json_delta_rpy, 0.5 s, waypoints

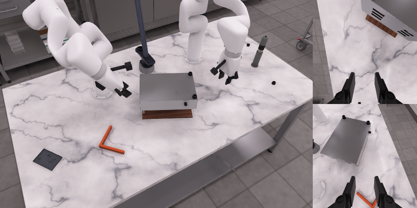R 398 -310 309, 10 56 -82, 98 -17 0, 40. L 485 199 221, -1 0 -100, -100 -4 1, 42. Camera 1110 -552 1049, -58 33 -75, 49 87 0

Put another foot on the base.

{"right": {"rotation": {"roll": -0.1, "pitch": 0.0, "yaw": 0.0}}, "left": {"position": {"x": 10.6, "y": 195.0, "z": -57.4}, "rotation": {"roll": 0.3, "pitch": -0.2, "yaw": 8.9}}}
